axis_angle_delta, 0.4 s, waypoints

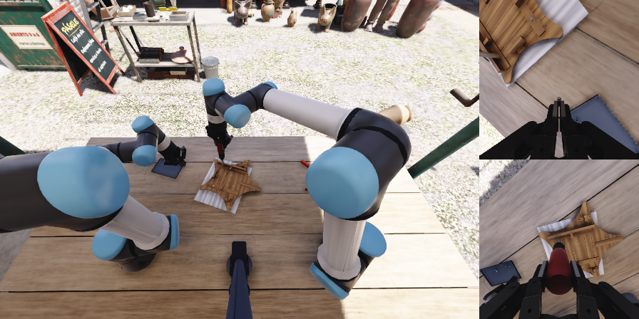R 471 83 211, -2 0 -100, -57 -82 1, 34. L 448 285 93, 2 -30 -95, -53 80 -26, 2. Camera -87 -1 855, 59 0 -81, -1 -100 0

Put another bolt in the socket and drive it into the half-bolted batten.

right position: 0.0 0.0 -0.5; rotation: -0.06 -0.99 -0.10 1.0; gripper: 0.0
left position: -2.4 -5.1 0.3; rotation: -0.43 0.30 0.85 17.3; gripper: 0.0
